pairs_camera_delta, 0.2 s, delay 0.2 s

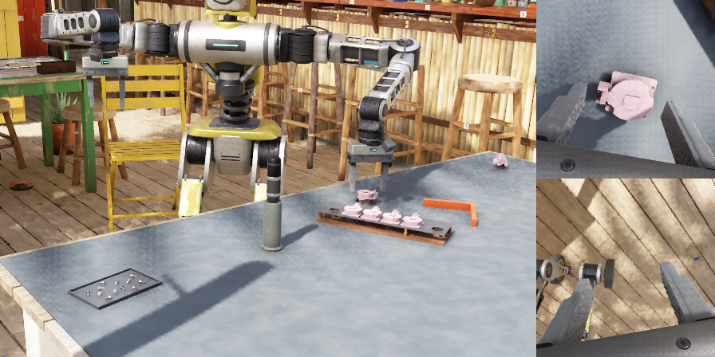R -417 -196 1814, -3 96 28, -98 3 -19, 64. L 262 22 1846, -3 96 29, -98 2 -17, 72. Base. Camera 589, 2 -96 -29

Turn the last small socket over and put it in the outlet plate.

R: position x=+0 y=+0 z=+0 | L: position x=-1 y=+12 z=+5 rotation rx=-0.1 ry=+0.0 rz=+0.0 | base forward=+0 left=+0 turn_left=+0.0
